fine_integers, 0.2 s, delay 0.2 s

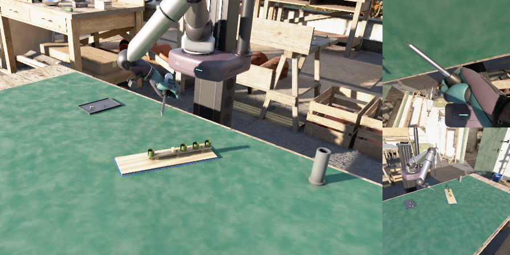R 278 107 115, -54 84 1, -30 -18 -94, 0, tips 35 65 102, 20 38 68, 5 37 68, -10 32 64, -22 31 61. Base. Camera 1290 919 604, -71 -54 -44, -62 78 5
27805,10669,11513,-16005,-1728,7314,0,3493,6501,10242,2003,3833,6761,548,3701,6753,-954,3197,6357,-2209,3091,6062,0,0,0

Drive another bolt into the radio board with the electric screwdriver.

29807,20773,14562,-14978,2057,6130,0,3378,6764,10102,2191,4625,5656,545,4488,5689,-991,4190,5541,-2155,3979,4912,-5,13,0
